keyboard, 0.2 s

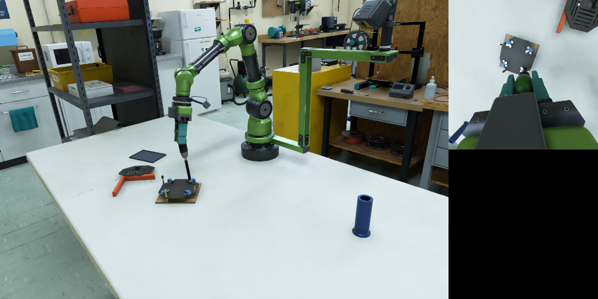R -185 402 1086, -15 97 -20, -39 13 91, 36. Camera 590, -2 38 92, 100 6 0

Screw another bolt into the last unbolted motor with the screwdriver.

> x36
